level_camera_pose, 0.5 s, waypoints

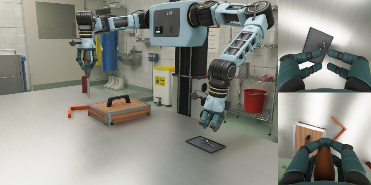R -245 129 1148, -1 100 -1, -80 0 60, 0, tips 20 -3 129, 19 7 130, -19 4 130, -19 -6 129. L 250 322 814, -10 99 7, 54 0 84, 9, tips 19 13 109, 19 -13 109, -19 -13 109, -19 13 109. Base. Camera 366, 0 22 98, 100 1 0
R439532537499600499420500560000t500500500i500500500m500500500r500500500 L563581454490599507554500584009t500500500i500500500m500500500r500500500 B500500500

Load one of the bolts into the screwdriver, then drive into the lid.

R438534538500600501420499560000t498522485i500466475m500469476r500532476 L563580454490599506554500584009
